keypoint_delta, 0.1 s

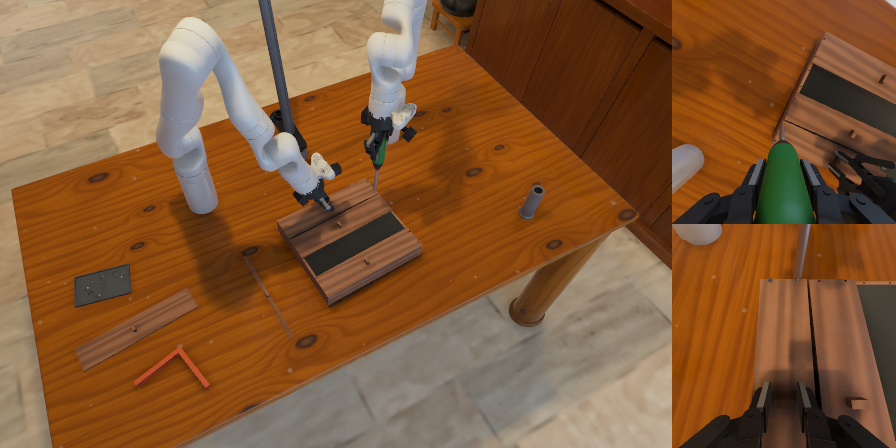R -22 1120 871, 36 91 22, 52 0 -85, 27. L 122 973 939, -1 100 -2, -54 -2 -84, 39. Camera 1966, 0 82 58, 100 -1 0

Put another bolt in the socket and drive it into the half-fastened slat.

L499499500522502532480500468
